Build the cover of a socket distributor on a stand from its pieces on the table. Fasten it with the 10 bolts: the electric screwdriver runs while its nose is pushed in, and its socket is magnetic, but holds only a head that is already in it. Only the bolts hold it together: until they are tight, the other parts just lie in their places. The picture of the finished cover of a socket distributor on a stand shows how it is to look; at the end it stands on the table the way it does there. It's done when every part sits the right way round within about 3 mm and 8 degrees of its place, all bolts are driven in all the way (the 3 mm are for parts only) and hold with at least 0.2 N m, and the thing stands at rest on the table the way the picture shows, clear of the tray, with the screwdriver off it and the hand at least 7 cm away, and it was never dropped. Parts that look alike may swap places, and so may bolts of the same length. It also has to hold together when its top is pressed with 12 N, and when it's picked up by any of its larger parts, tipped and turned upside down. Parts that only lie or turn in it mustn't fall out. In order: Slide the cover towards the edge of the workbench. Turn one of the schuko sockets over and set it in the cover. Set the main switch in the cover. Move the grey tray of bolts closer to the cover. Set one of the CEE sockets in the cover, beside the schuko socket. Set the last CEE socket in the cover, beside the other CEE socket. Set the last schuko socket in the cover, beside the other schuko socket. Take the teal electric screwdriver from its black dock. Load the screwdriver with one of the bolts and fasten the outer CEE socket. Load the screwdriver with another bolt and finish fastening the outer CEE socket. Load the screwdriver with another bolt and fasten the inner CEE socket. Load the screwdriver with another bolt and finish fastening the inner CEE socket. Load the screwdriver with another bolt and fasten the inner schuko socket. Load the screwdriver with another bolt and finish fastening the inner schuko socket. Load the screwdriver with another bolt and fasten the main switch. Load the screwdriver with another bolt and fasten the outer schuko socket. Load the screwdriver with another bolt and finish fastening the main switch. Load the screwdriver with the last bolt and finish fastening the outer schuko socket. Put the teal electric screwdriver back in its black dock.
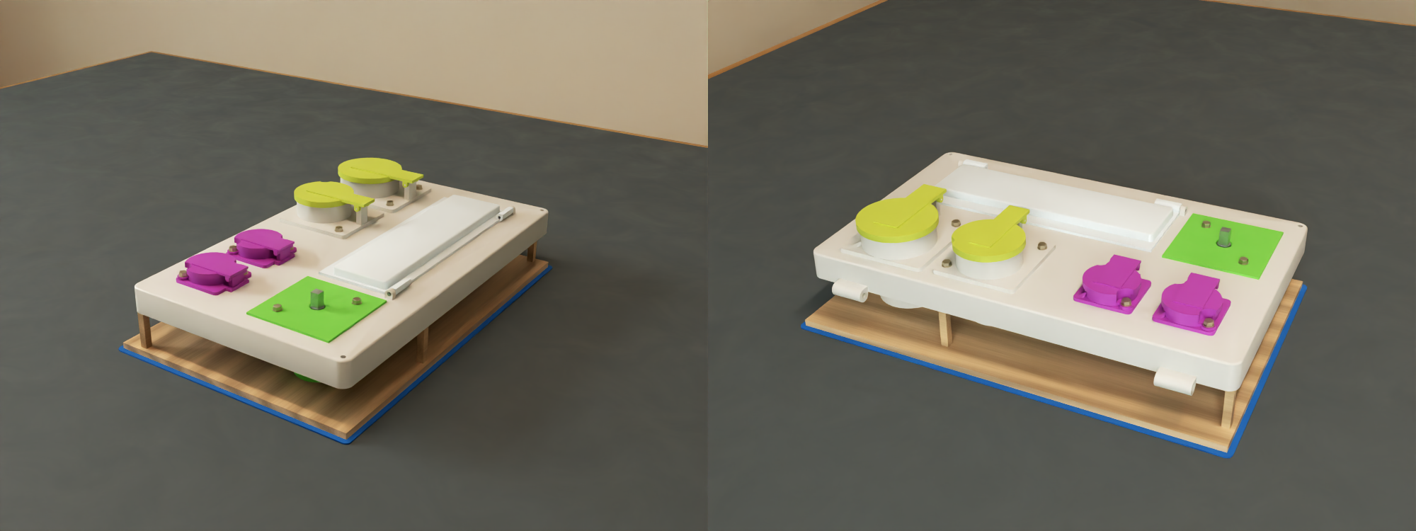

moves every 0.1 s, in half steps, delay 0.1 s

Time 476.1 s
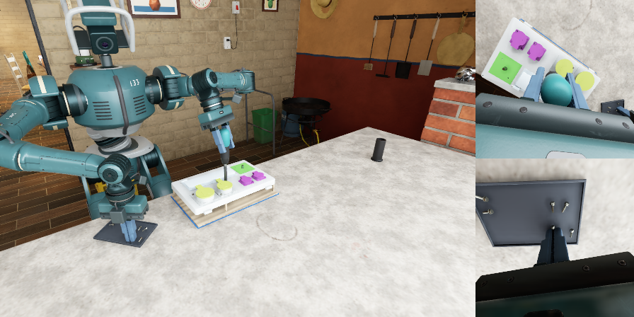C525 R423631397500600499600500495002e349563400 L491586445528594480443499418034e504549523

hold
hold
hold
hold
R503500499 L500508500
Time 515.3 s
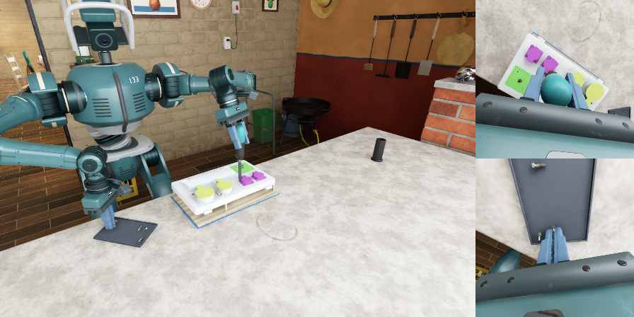C525 R403631410500600500490500401002e331559398 L503585449528594480442500418034e506551531

L501498498
L499500497
hold
hold
hold
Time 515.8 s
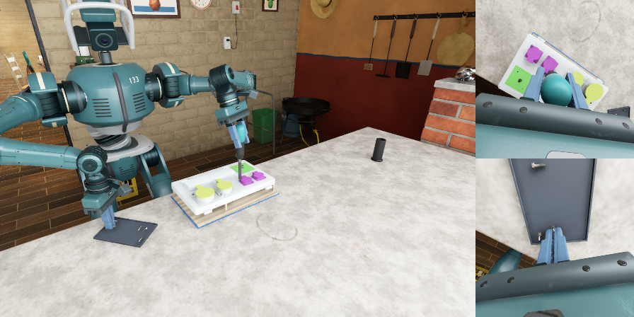C525 R403631410500600500490500401002e331559398 L503584449528594481442500418034e506551530

hold
hold
hold
L500504500
L500506500
hold
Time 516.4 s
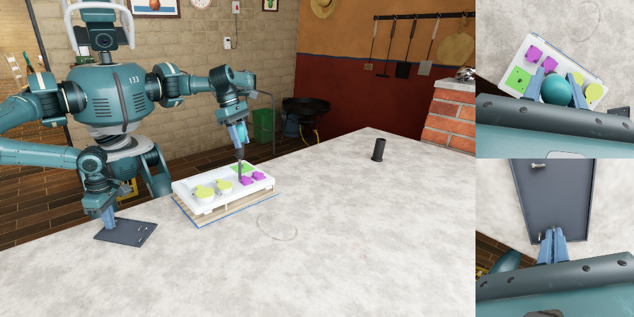C525 R403631410500600500490500401002e331559398 L503584449528594480442500418034e506551530

L500508500
hold
hold
L500508500
hold
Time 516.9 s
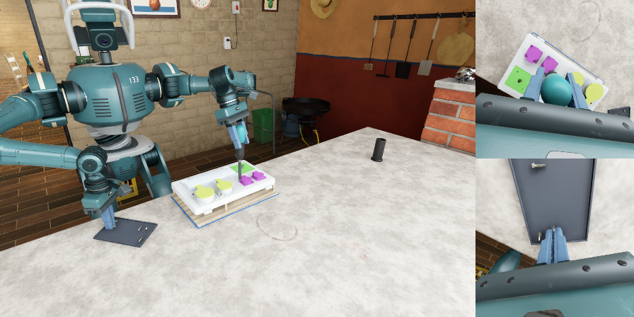C525 R403631410500600500490500401002e331559398 L502585449528594480442500418034e506551530

hold
hold
hold
hold
Le501514498
